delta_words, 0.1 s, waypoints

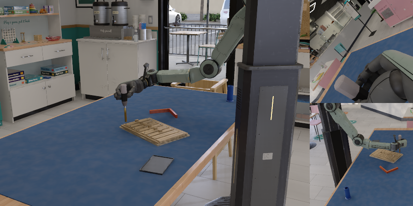R -160 456 1711, -10 21 -97, -98 17 13, 23, tips 14 35 148, 30 76 150, 8 79 150, -14 52 67. Base. Camera 637, 0 28 96, 100 1 0

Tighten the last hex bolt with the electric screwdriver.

R right 6 up 1 away 8 tipnear 1 cw 1 tipleft 4 close 15t508538484i498480493m499479491r500500500 B500500500
